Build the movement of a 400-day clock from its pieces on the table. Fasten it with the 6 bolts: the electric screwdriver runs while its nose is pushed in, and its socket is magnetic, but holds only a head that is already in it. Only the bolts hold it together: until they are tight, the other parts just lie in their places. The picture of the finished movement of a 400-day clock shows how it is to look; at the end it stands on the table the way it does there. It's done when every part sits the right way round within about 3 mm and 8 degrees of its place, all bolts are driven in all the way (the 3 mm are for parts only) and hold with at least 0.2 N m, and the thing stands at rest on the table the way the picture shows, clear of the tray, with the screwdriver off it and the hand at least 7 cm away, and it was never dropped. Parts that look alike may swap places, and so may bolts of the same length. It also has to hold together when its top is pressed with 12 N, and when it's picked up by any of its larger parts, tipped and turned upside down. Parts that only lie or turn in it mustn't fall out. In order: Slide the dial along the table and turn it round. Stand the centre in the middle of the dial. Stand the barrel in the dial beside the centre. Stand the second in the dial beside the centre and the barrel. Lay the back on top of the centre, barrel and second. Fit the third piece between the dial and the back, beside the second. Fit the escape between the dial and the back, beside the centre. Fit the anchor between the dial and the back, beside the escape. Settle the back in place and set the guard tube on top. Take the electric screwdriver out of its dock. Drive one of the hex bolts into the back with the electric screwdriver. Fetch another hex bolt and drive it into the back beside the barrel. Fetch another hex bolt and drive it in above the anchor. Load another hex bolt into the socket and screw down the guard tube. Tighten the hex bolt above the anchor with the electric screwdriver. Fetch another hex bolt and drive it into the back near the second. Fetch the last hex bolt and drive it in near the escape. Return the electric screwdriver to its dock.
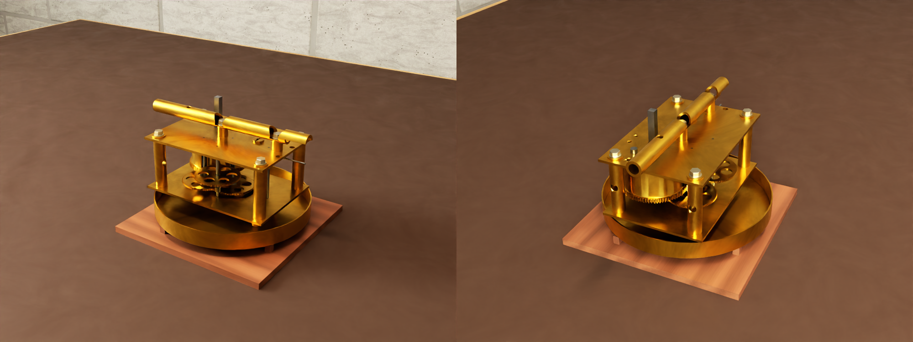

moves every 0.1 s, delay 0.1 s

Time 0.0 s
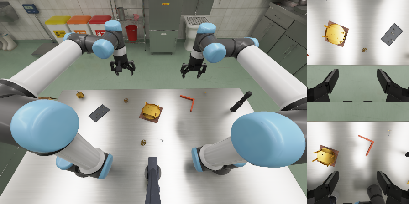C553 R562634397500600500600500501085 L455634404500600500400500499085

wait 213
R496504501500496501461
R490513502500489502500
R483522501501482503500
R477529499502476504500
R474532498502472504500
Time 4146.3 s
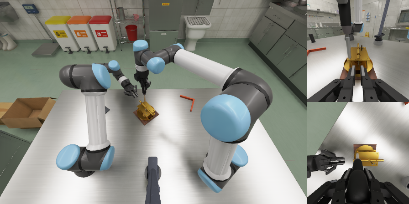C553 R485652394500600499564499423035 L466689404563521425423500436012

R500504500
R500504500
R500505500
hold
hold
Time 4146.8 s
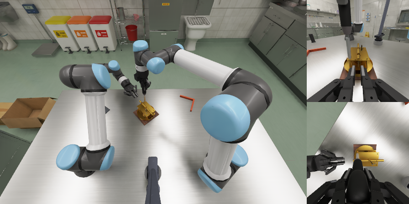C553 R485652394500600499564499423035 L466689404563521425423500436012

hold
hold
hold
R500505500
hold
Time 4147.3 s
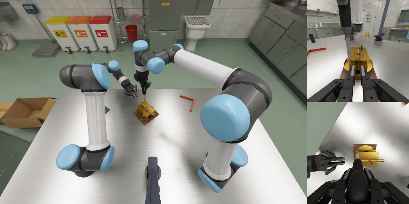C553 R485652394500600499564499423035 L466689404563521425423500436012

hold
hold
hold
hold
R501505499
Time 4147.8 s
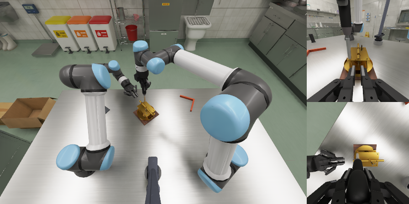C553 R485653394500600499564499423035 L466689404563521425423500436012

hold
R500504500
hold
R500505500
hold
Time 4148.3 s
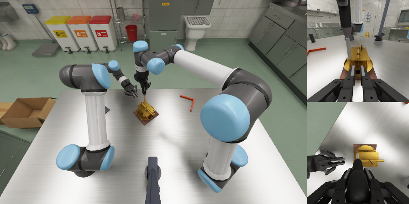C553 R485653394500600499564499423035 L466689404563521425423500436012

hold
hold
hold
hold
R500505500
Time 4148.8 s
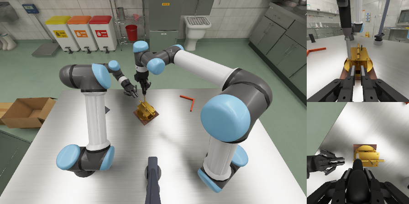C553 R485653394500600499564500423035 L466689404563521425423500436012

hold
hold
hold
hold
hold
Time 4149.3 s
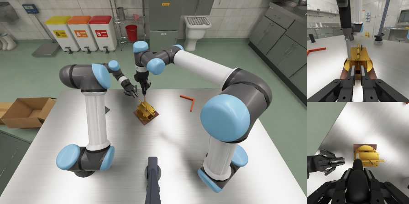C553 R485653394500600499564499423035 L466689404563521425423500436012

hold
hold
hold
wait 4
R501501500
R501499500
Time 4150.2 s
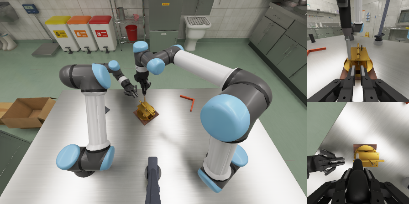C553 R485653394500600499564499423035 L466689404563521425423500436012

R501498500
R500497500
R500496500
R500494500
hold
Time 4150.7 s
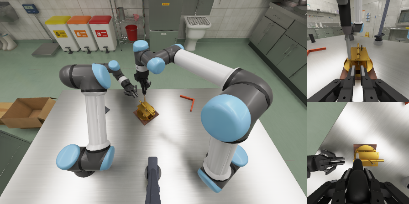C553 R485652394499600499564500423035 L466689404563521425423500436012

R500497500
hold
hold
hold
hold
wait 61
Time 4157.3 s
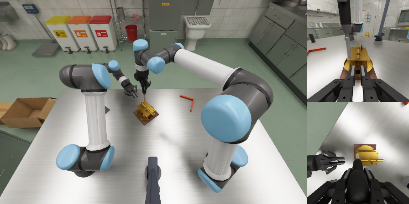C553 R485651394500600499564500423034 L466689404563521425423500436012

hold
hold
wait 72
R500497500 L498500499502501499503
R500489500 L491501497510503494503
R499479500 L483501496519506488494
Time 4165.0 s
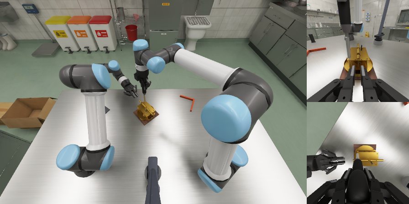C553 R485651394500600499564500423034 L466689404562521425423501437016

R492470501 L479501495523508486500
R485466504500500499500 L478502494525509487500
R480467505 L478503495525510487500
R478471506 L478503494525511487500
R479478504 L477504495524511488500
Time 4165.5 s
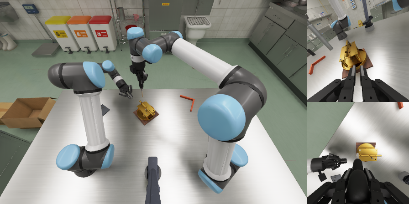C553 R480636395500600500564500423034 L455690401559537428421544458010

R483482503 L477503496524512489500
R489487503 L477504496524513490500
R492491503 L477504496524514490500
R495495502 L477503496523515491500
L476503496524516492500
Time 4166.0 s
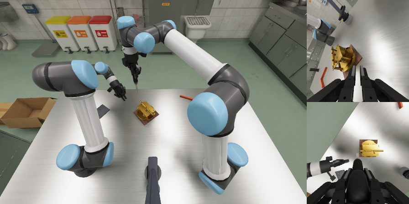C553 R472627397500600499564499423034 L443692399553555436429571502010

L476503496524516492500
L477503495522517493500
L476502496522518494500
L476502496522519495500
L475502496522520497500
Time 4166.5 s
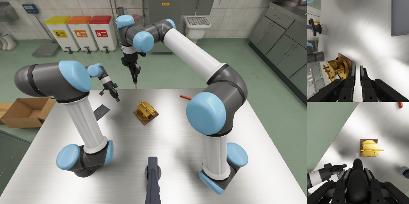C553 R471627397500600499564499423034 L430693397545572448449569552010

L475502496521520498500
L475501495521521498500
L475500494520521499500
L474499494520522501500
L473499494519523502500
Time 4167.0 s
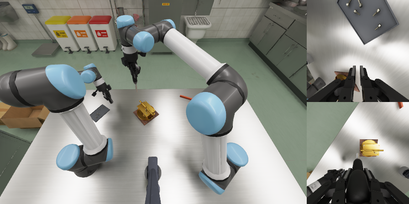C553 R471627397500600499564499423034 L416694394533588465481543588010

L474499494517524503500
L474498494516524505500
L474497493516524506500
L474496492515524507500
L474496492514525509500
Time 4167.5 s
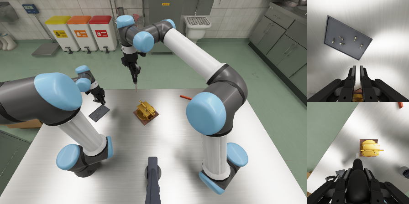C553 R471627397500600499564499423034 L403693391518597482518515597010

L475498492512523509500
L481507494508517507500
L489516496504510505500
L496519498502504503500
R500499500 L500515500
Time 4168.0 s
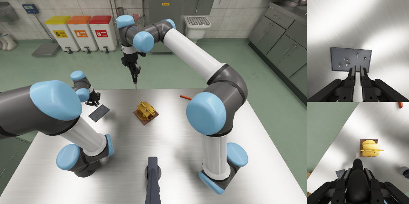C553 R471627397500600499564499423034 L390696387502600499554500584010

L501508500
hold
hold
hold
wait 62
L501507500500501500500
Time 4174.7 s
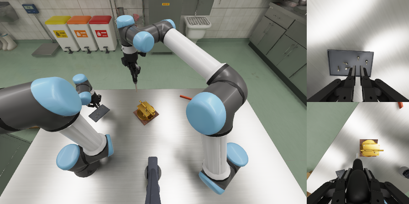C553 R471627397500600499564499423034 L390700387500600500555500584010

L501516500500502500500
L501520500499503500500
L501518500
L501515499
L500511499
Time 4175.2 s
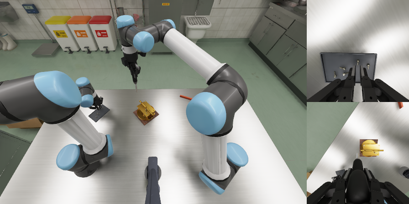C553 R471627397500600499564499423034 L390708387500600499557500582010

L499508500
L500507500
L500504500
L500501500
hold
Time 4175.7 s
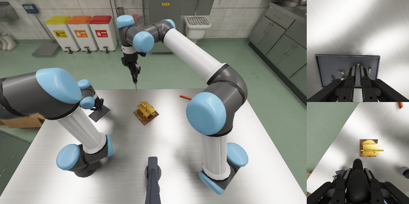C553 R471627397500600499564499423034 L390711387500600499557500582010

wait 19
L500501500500500500495
L500501500500500500495
hold
hold
hold
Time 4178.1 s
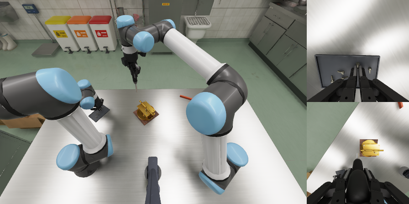C553 R471627397500600499564499423034 L390711387500600500557500582003

hold
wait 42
R500500500500499499500 L500500500
R498503503500490499500 L500491501
R495507506500479500500 L501481502499499499500
R494510508500474501500 L508482506496491496500
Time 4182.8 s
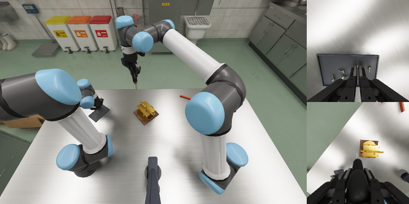C553 R471628398501600499572499430034 L390709387500600500557500582003

R493510508500474501500 L517491510492481493500
R494509506500475500500 L523498512488476492500
R494509505500477500500 L525500511486475492500
R496505504500486500500 L525501510485475493500
L525501510485475494500
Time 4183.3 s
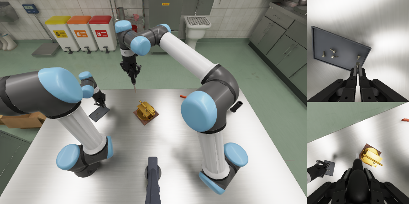C553 R468633401501600500594499466034 L399705392513598486528510595003

L525500510484475496500
L525499509483476497500
L525497507482477498500
L524496506481477499500
L524496507480477501500
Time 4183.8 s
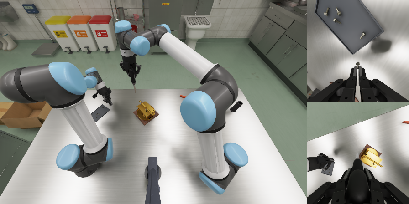C553 R467633402501600500595499470034 L414704397531589465482541589003

L524496507480478502500
L524495506480480503500
L523494505479480504500
L523493505478480505500
L523493506478481505500
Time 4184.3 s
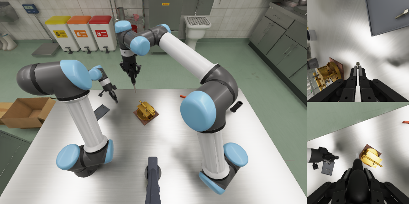C553 R467633402501600500595499470034 L427701400542575449449566554003

L523492506477482506500
L522491506477482508500
L522491506477483509500
L522491506476484509500
L522491505476486509500
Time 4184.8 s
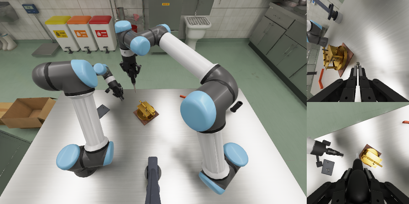C553 R467633402501600500595499470034 L439697403551558437428569505003

L522491505476486510500
L521492506476487511500
L521492506476488511500
L521491506476489512500
L521491506475489513500
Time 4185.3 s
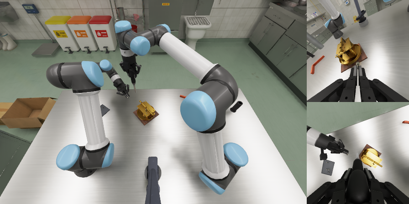C553 R467633402501600500595499470034 L450692406557540428420544460003

L521492506475490513500
L521493505476491513500
L520496499481493510500
L520499492487495507500
L517501489493497503500
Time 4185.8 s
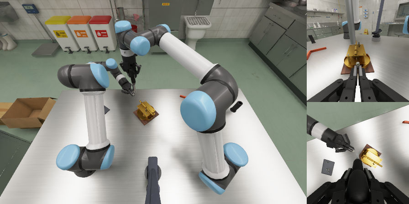C553 R467633402501600500595499470034 L462688407562524425422504437003

L511503489
L506502493
L502500498500500500500
hold
hold
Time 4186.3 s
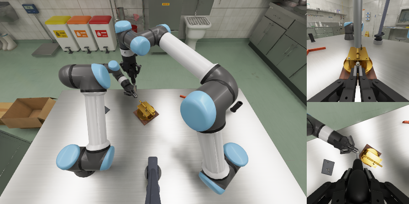C553 R467633402501600500595499470034 L466689404562522425423500436003

hold
hold
hold
hold
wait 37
R500501500
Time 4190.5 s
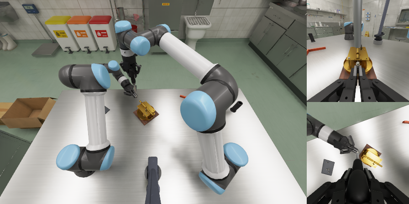C553 R467633402501600500595499470034 L466689404562522425423500436003

R500507500
R500512500
R500513499
R500511499
R500509499
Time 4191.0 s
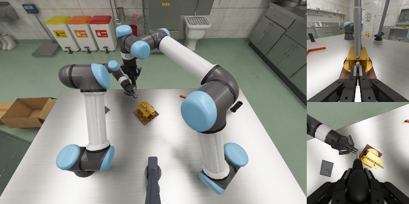C553 R467639401501600500595499470034 L466689404562522425423500436003

R500507499
R500505499501499500500
R500503500
R500501500
hold
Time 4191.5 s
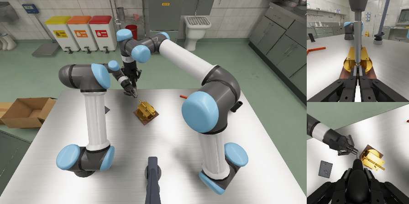C553 R467642401501600501596499471034 L466689404562522425423500436003

hold
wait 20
R500500500
R500501500
R500501501
R500501501
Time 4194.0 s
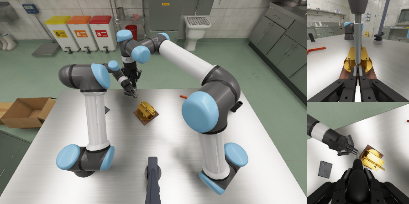C553 R467643401501600500596499471034 L466689404562522425423500436003

R500501500
R500501499
R500501499
R500501500
R500501500
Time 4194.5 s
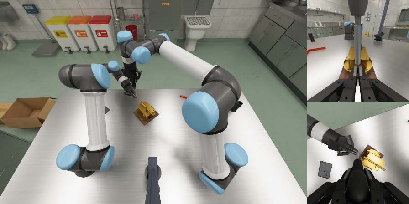C553 R467644401501600501596499471034 L466689404562522425423500436003

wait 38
R500501500500501500500
R500501500500507500500
R500501500500514500500
R500501500500518500500
R500500500500519500500
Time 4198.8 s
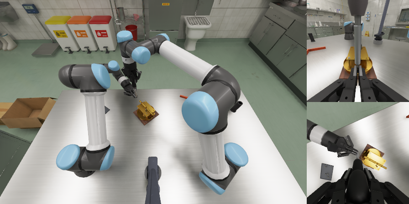C553 R467644401501600501593499464034 L466689404562522425423500436003

R500500501500518500500
R500501501500516500500
R500501500500506500500
R500501500501498500500
R500500500501502500500
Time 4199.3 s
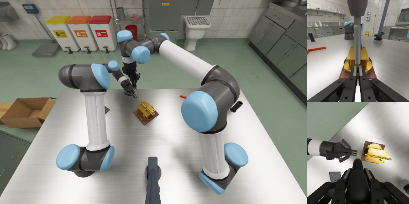C553 R467644401501600500578499438034 L466689404562522425423500436003

R500500500500512500500
R500500500500517500500
R500500500500517501500
hold
R500500500501501500500
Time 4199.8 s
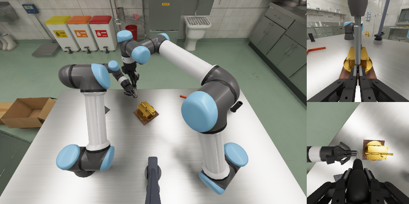C553 R467644401501600499565499424034 L466689404562522425423500436003

R500500500501498500500
hold
hold
hold
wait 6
R499500500500505500500
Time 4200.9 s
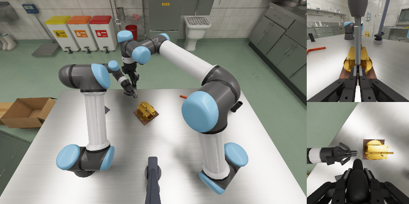C553 R467644401501600500564499423034 L466689404562522425423500436003

R499500500500513500500
R500500500501517500500
R500498500501518501500
R500498501501518501500
R499498501500517500500
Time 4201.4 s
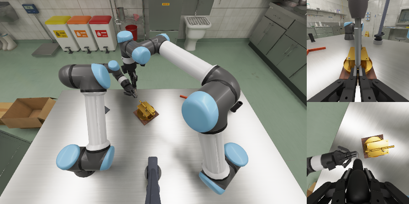C553 R467644401501600500545500411034 L466689404562522425423500436003

hold
R500498500501498500500
R500498499501500501500
R500498500501510500500
R500498501500517500500
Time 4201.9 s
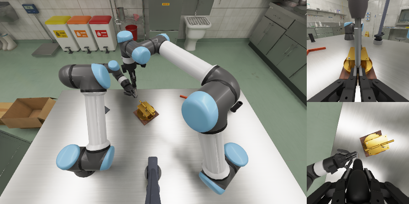C553 R467644401501600500532500405034 L466689404562522425423500436003

R500498501500518501500
R500498500501511501500
R499498500501502500500
hold
hold
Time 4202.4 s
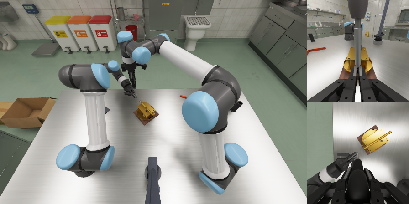C553 R467644401501600500511500401034 L466689404562522425423500436003

hold
hold
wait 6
L500501499500500500506
hold
hold
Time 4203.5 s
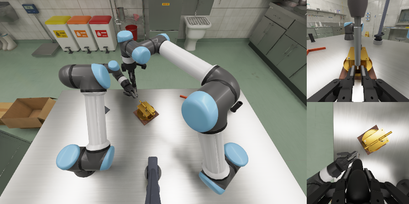C553 R467644402500600500512500401034 L466689404562521425423500436012

hold
hold
hold
hold
hold
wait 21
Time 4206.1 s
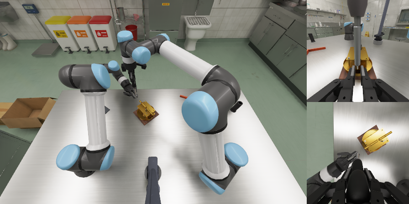C553 R467644402500600500512500401034 L466689404562522425423500436012

hold
hold
hold
hold
hold
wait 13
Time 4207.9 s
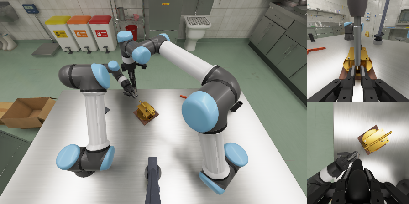C553 R467644402500600500512500401034 L466689404562522425423500436012

hold
hold
hold
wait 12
R501492498
R503484496
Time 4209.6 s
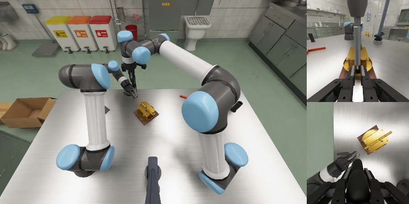C553 R467644402500600500512500401034 L466689404562522425423500436012

R508483486
R514492474
R517497468
R518500467
R519500467
